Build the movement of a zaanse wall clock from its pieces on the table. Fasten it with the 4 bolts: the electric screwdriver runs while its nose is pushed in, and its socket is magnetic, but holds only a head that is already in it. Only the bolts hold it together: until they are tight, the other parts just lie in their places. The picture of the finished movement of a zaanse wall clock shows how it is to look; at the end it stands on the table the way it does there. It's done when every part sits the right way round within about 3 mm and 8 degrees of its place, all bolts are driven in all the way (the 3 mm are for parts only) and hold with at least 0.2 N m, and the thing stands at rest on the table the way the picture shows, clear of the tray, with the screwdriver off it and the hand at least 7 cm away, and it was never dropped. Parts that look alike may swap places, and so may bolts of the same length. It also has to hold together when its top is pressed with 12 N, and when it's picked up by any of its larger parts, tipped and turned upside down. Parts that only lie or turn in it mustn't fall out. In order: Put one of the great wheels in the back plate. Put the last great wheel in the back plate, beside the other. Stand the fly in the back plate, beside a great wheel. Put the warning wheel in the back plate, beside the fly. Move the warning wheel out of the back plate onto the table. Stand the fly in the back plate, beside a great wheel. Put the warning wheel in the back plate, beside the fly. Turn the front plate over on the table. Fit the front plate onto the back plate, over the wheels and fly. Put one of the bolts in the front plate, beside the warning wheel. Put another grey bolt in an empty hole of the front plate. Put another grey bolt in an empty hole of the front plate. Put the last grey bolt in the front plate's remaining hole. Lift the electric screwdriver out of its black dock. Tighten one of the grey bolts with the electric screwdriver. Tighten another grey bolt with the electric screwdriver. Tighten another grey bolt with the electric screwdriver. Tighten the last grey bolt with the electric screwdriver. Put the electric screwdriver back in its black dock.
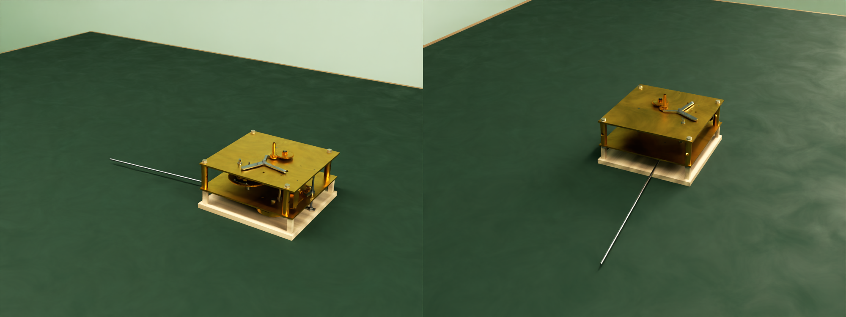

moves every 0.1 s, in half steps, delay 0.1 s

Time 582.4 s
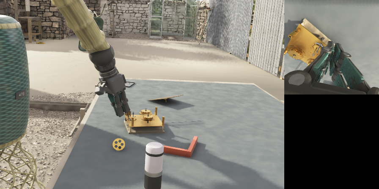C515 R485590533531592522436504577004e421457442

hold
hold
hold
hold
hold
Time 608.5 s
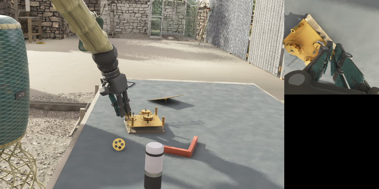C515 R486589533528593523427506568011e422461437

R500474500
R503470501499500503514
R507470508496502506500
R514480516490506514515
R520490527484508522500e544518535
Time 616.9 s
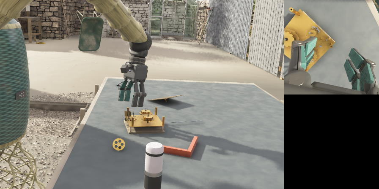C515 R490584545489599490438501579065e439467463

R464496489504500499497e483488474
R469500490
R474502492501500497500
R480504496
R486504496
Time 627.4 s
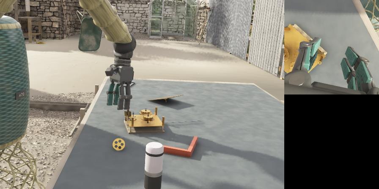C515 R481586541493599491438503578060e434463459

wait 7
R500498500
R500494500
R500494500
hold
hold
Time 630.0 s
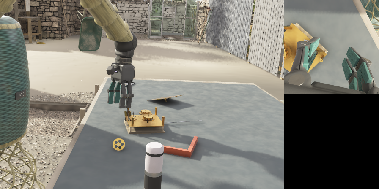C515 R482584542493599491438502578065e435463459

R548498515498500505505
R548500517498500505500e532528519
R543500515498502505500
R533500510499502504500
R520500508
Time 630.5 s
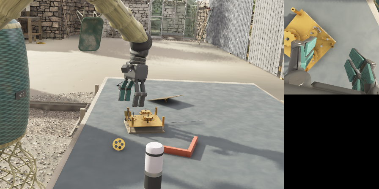C515 R494584546487599489438501579078e442469464

R510500505
R505500502500500500505
hold
R500500500500500500497
hold
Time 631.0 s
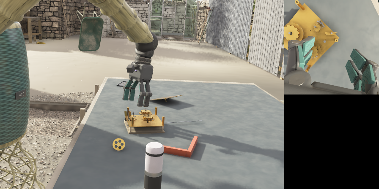C515 R497584547486598489438500579083e444471466

hold
hold
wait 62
R500500500500500500503
R496500499500500500503
R491500499499500498493
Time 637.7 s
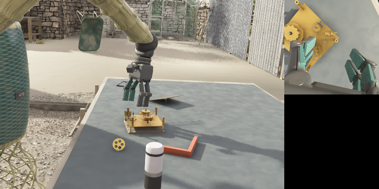C515 R497584547486598489438500579082e444471466

R484498497501500497500
R477498493501500497487
R471498489
R466498488502500499496
R464498489503500497500
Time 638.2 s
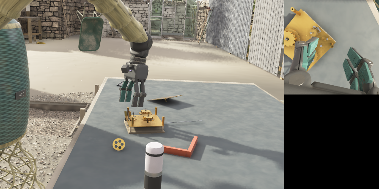C515 R492584545488599490438501579070e441468464

R464498489503500497497e481488477
R467498490
R472502493502500499500
R477502495
R483504495
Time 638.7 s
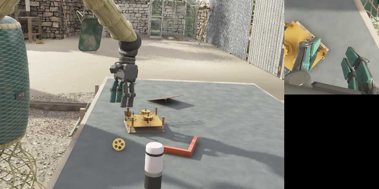C515 R483584542490599492438500579062e435464459

R492506496
R497506499500500500503
hold
hold
R501500502500500500495
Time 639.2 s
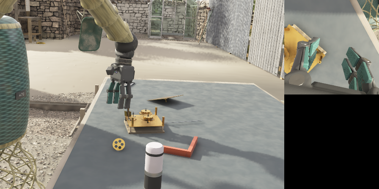C515 R480585542490599492438500579065e435464458

hold
hold
hold
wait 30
R500502500
hold
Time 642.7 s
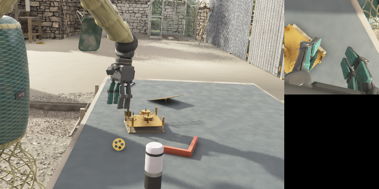C515 R481585542490599492438500579060e435464458

hold
hold
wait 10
R500502500
hold
hold
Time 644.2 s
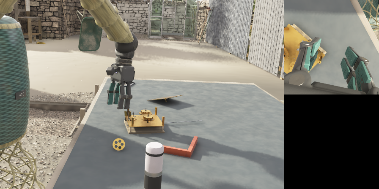C515 R481585542490599492438500579060e435464458

hold
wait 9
R499500498500498500500
R499500498499498498500
hold
R500500500
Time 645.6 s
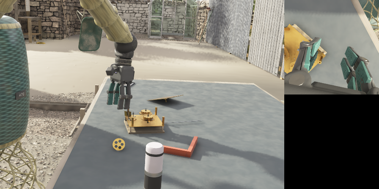C515 R481585541492599492438501578060e435463458

hold
hold
hold
hold
hold
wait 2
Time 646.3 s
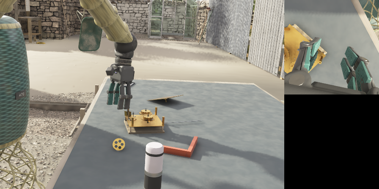C515 R481585541492599492438501578060e434463458

hold
hold
hold
R500498500
R500496500
R500494500
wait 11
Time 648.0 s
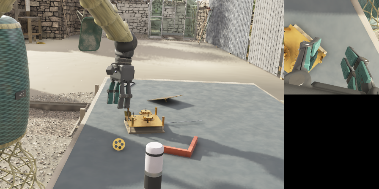C515 R481585541491599492438501578060e434463458

R500498500500500500504
R503496501
R508496504500500500503
R520498508499500503500e515512506
R531498510497500503507
R543500515497500503500
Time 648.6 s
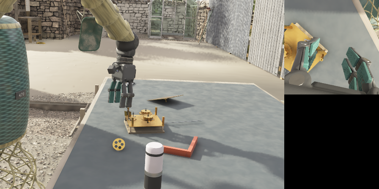C515 R483584542491599492438501578065e435464459

R546500518498500505505
R544500517e528526520
R540500511499500503500
R527502510
R515500507
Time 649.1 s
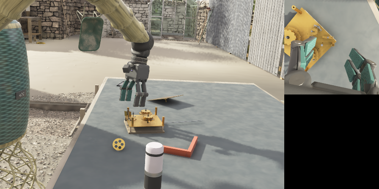C515 R495584546487599490438500578078e442470464

R507500502
R502500499500502500505
hold
hold
R500498500500500500497
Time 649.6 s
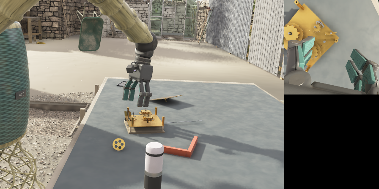C515 R497584547486598489438500579083e443471466

hold
R500500500
hold
hold
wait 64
R500496500
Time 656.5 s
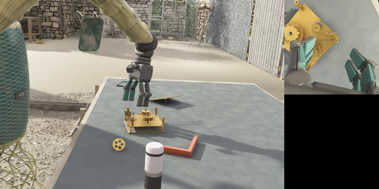C515 R497584547486598490438500579080e443471466

R499488498
R498482494499506498500
R495478485501516497500
R494478470505526496503
R492482454507538495500e467480448
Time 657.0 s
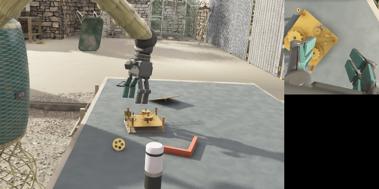C515 R496580544487599492445500584080e441468464

R491488444509546497494
R487494439509552497500
R488498436510556499500
R488498436511556500500e456486439
R488500436510554503497
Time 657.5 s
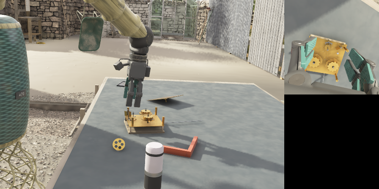C515 R493578528489599506490493599077e430462449

R488500436510554503500e454490442
R487498437510556505500
R486498435511554507500
R488500436511554509497
R488500436512554511507e455504444
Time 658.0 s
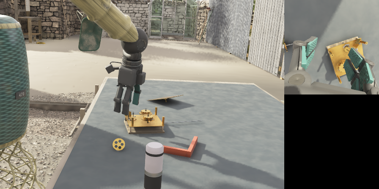C515 R490578510492597522542483589071e417459433

R488500436513554512500
R488502434513552514500
R488506436513552514500
R488512436512552517500e461514450
R490518436513550519496
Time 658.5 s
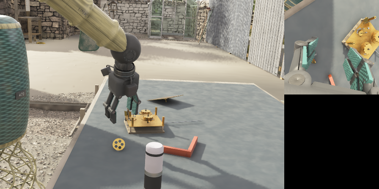C515 R487579492496593538582482554071e404461418

R490526436514550521500
R490530440514546521500
R490528446513540519500
R491522456510532518500
R495514472506522513500
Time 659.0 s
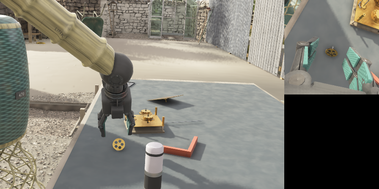C515 R484586475498586551599495512067e396467406

R497508484503514508500e494510487
hold
hold
R501500502
hold
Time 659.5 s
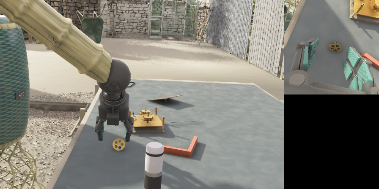C515 R483588472498585553600500503067e394469402

hold
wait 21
R500500500502500499503
R500500500508496499503
R503502501516492497494
R504504501526488495500
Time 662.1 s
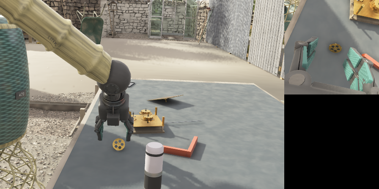C515 R483588472498583555600500504070e394471400

R504504501536486494491
R506506500545484491500
R506506498549484487497
R504508501546486486500
R504508505542488487496e497608454
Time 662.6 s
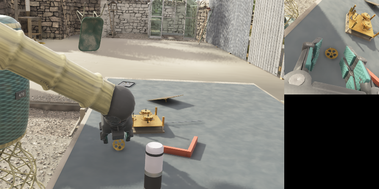C515 R485589472494560580598489516054e392498382

R503510509533492491500
R503514514521496493500
R500512519511498496497
R500512517
R498510513502500499500
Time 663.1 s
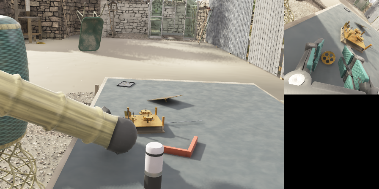C515 R485592475492539592595476519047e394516375

R498506507
R499502503
hold
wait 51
R501500502
R499502504500500500503
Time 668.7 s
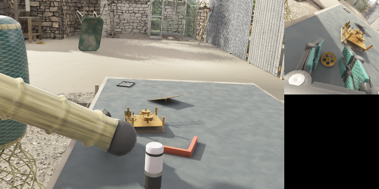C515 R485594477492538592595476518047e394517375

R500504506
R500506506499498503494
R500506506
R499504504
hold
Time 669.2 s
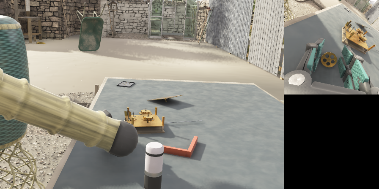C515 R485595478491539592595477519045e396517376

hold
R501500502
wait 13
R500500500500500500482
hold
hold
hold
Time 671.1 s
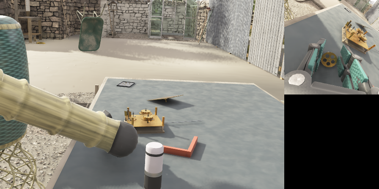C515 R485595478491538592595477519038e396517376

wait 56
R501496502
R501490502
R499482504500498494500
R501474508497494486500
R503468514496490476500e493492498
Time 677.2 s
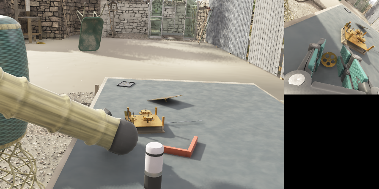C515 R485593478491539592595475520038e395516376

R505466520494486464500
R506464523492480454500
R507464527492476448500
R506464530490472446500
R505464528490472446500
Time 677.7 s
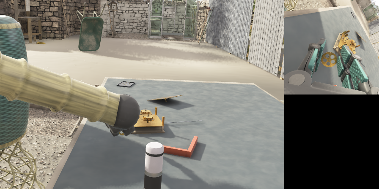C515 R487584484492547588575445536038e394513376

R507464527490470448500e504490505
R507464527490468448500
R505468528490468448500
R506472530489466451500
R506478530489464451500
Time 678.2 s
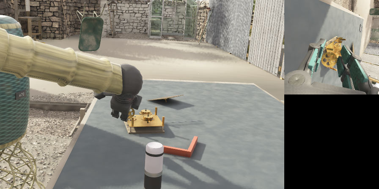C515 R488574492494560580520422560038e397508379

R507486527489464451500e517494511
R507492527488462453500
R507498527488462453500
R508500529488460453500e524500513
R505500528487458456500
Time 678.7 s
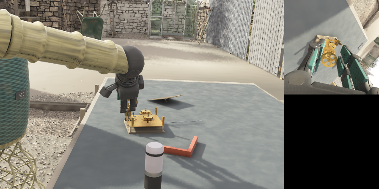C515 R490571499497570572468431565038e401506382

R505502528486458458500
R506500530487458458500
R506500530488456460500
R507500527486454460500e530498519
R507500527484452461500
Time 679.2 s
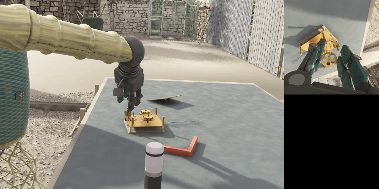C515 R492571506499579562421462548038e409505387

R506500530485452463500
R506500530486452465500
R507500527484452467500e530498526
R507500527484450467500
R505500528483448470500
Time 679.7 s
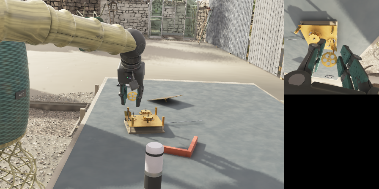C515 R494572514502587550400499507038e417504394

R505500528483448470500
R507500527484448472500e531496527
R507500527483446474500
R507502527483446474500
R506500530483446476500e531496534
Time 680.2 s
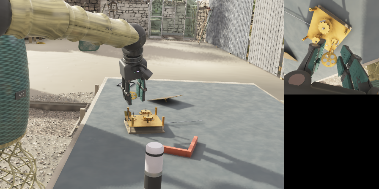C515 R496572521505593537413522456038e426502402

R506500530482446479500
R507500527480446479500
R506498530481444481500e530494538
R505498528481444483500
R507502527481444483500
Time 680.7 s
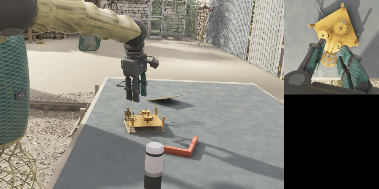C515 R498572529508597524454525415038e434500412

R508498529480442486500e529494541
R505498528479442488500
R507504525480446490500
R504508524482450491500e526498538
R505518520485460493500
